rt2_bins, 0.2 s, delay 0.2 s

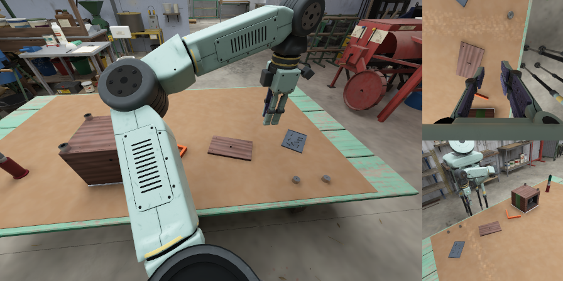R 633 -231 275, 0 0 -100, -100 0 0, 33. Base. Head -6 43. Camera 238 -9 553, 73 -8 -68, -11 -99 0

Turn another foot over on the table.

0 126 125 124 131 128 140 175 128 128 128 128 128
